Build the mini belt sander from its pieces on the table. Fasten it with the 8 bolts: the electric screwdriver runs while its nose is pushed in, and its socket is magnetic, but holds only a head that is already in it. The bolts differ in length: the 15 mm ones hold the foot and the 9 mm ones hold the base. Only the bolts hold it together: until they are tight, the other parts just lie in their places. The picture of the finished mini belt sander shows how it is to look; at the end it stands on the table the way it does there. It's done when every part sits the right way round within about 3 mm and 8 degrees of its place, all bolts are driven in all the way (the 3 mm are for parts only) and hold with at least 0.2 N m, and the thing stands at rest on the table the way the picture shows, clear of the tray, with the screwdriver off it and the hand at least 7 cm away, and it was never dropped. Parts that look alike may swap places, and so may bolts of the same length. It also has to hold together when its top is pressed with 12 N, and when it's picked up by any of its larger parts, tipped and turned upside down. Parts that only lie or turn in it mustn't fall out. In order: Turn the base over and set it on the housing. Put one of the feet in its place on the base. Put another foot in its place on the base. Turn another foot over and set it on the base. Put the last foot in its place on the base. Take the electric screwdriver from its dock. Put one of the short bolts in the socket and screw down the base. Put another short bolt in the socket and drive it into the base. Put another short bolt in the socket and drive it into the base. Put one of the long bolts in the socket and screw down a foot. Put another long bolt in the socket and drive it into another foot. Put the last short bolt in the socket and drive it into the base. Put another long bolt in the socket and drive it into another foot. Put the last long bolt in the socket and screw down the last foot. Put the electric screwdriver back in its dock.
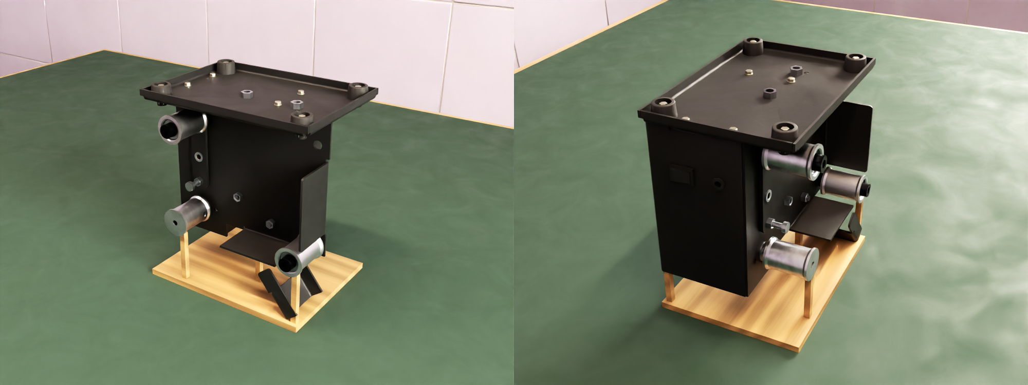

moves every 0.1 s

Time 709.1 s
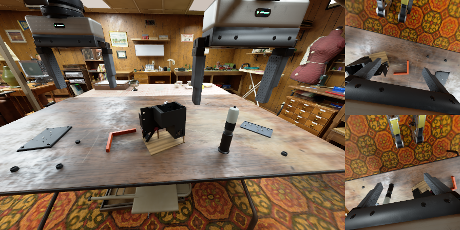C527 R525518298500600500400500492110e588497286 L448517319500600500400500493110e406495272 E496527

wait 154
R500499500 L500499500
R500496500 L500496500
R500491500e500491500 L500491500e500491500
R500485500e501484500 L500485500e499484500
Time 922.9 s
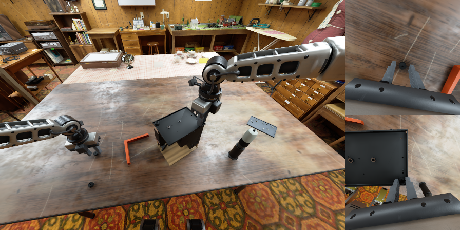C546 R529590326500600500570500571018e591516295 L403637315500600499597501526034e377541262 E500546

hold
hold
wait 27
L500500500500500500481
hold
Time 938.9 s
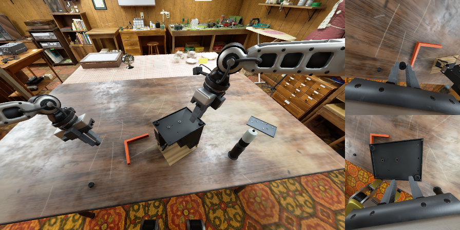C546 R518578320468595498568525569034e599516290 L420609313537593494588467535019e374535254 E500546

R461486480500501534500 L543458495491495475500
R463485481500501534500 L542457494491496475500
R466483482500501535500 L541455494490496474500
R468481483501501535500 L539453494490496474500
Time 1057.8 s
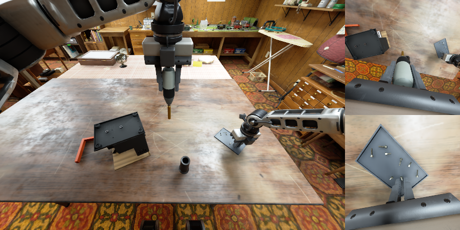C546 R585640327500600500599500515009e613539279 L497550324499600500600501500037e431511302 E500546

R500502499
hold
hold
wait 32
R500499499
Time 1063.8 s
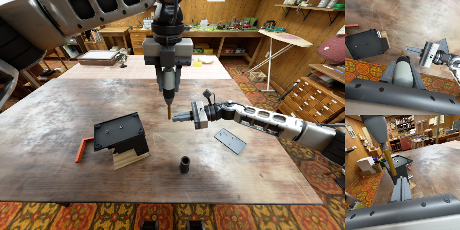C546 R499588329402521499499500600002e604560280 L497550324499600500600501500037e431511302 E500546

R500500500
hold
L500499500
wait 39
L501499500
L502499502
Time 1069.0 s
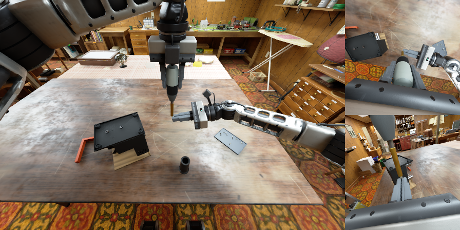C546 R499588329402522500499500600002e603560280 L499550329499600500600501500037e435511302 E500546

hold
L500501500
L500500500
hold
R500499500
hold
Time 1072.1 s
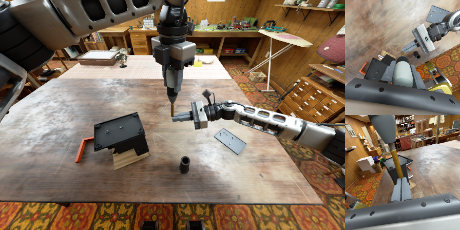C546 R499588329402522499499500600002e603560280 L499551328499600500565501424037e434512302 E500546

L499500501499528500500
L499500501499528500500
L500500500500527500500
L500500500500527500500
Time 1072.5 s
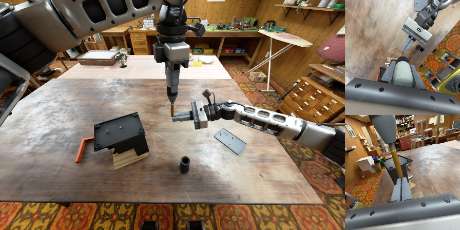C546 R499588329402522500500500600002e603560280 L499551329500600500534500406037e434513303 E500546

L500500500500527500500e500499499
L500500500500525500500e499493498
L499500500500521500500e499491497
L499499500500518500500
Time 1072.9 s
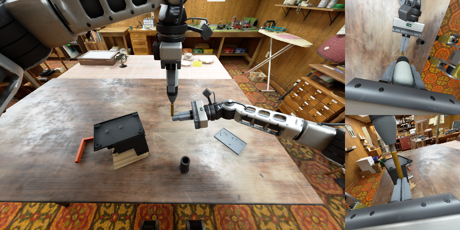C546 R499587329402522500499500600002e604560280 L499551329500600500494500400037e434510302 E500546

L500499500500514500500
L500499500500509500500
hold
hold
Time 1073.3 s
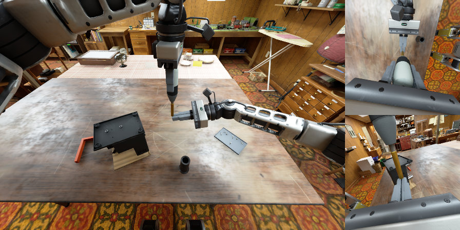C546 R499586329402522500499500600002e604560280 L499550329500600500483500402037e434510302 E500546

L500499500
hold
hold
hold
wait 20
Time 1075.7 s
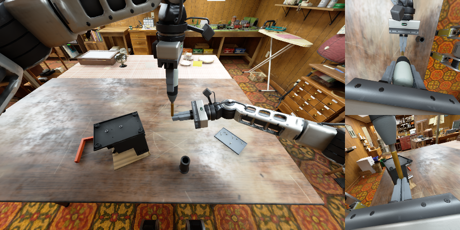C546 R499586329402522500499500600002e604560280 L499550329500600500483500401037e434510302 E500546

hold
hold
hold
hold
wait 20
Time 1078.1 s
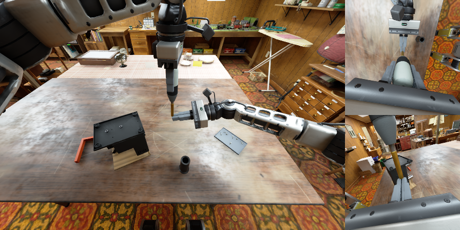C546 R499586329402522500499500600002e604560280 L499550329500600500483500401037e434510302 E500546

R500500500500500500514
R500500500500500500508
hold
hold
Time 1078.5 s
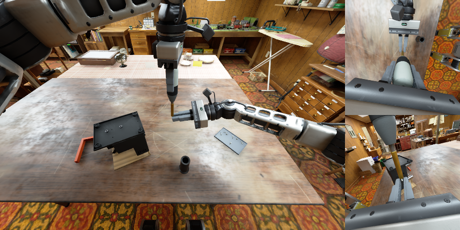C546 R499586329402522500499500600009e604560280 L499550329500600500483500401037e434510302 E500546

R503501500
R508502499
R517503500500500498500 L498497500
R527505500500499496500 L493495500
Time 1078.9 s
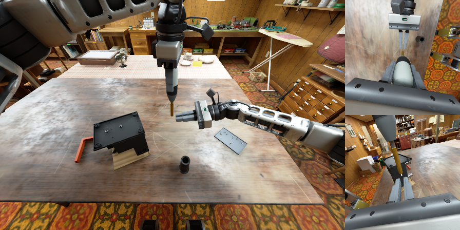C546 R505588329403524499499500600009e606559278 L498550329500600500483500401037e434510302 E500546

R536510502499499492500 L485491499501498501500
R544516505499499486500 L474488497502492501500
R548521508498499480505e512475498 L464487493503485501500e466487488
R549525510497500477500 L456491487503479500500
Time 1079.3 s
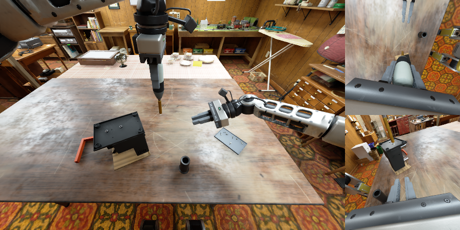C546 R524595332411545498498502600014e611552275 L486546327498600504499504400037e424507299 E500546

R550528511496503474500 L453495482502475498500
R551530510495505472500 L453498480501472496500
R552529511495506471500 L454497478499470495500
R553529511495508470500e499480507 L455496477497470495500
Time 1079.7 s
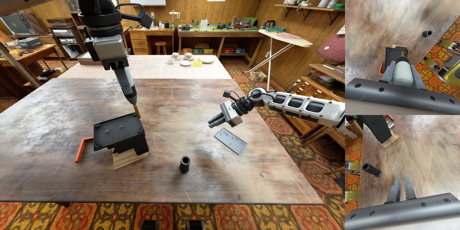C546 R546608337437577499509508599014e614544276 L465545318503600505540503409037e403508289 E500546

R554527510495509469503 L455495478497470496500
R555524510496510470500 L454494479497471497500e463504464
R555523509497509471495 L457497480496473500500
R552524509498508473500 L464504483496477503500
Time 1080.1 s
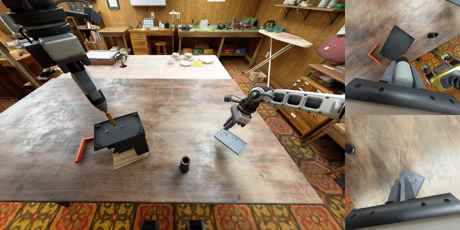C546 R570619341476597501526506596012e612538280 L447544309504600502574498433037e387511274 E500546

R544526508498507476500 L475510488497483505500
R530529506499505481500 L487511495498490503500
R517527503500503488500 L496509499499496502500
R506521501500501494500
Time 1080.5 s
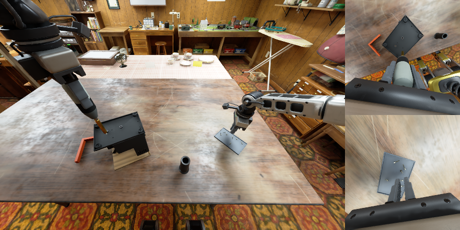C546 R582630343499600500533500594012e607540284 L442549307499600500582500443037e383513270 E500546

R501513500
R499506500
R499502500
hold
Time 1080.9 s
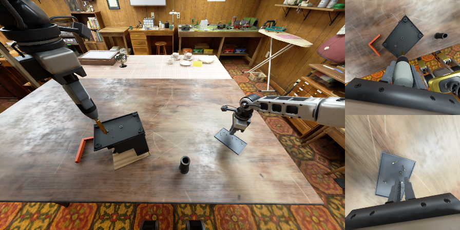C546 R582633343500600500533500594012e606542285 L442549307499600500582500443037e383513270 E500546

hold
hold
hold
hold
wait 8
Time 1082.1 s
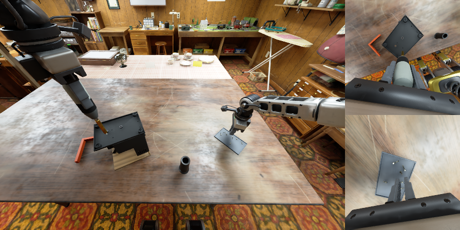C546 R582633343500600500533500594012e606542285 L442549307499600500582500443037e383513270 E500546

hold
hold
hold
hold
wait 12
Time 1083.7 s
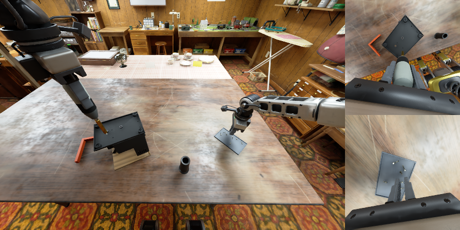C546 R582633343500600500533500594012e606542285 L442549307499600500582500443037e383513270 E500546

hold
hold
hold
hold
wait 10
